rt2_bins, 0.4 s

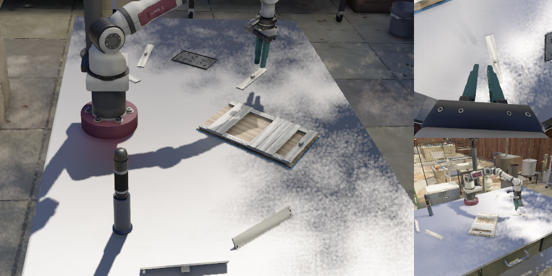R 508 241 94, 1 5 -100, -50 87 4, 20. Camera 69 -1439 925, 13 82 -56, 99 -12 7

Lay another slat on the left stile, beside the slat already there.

0 123 165 105 127 116 194 193
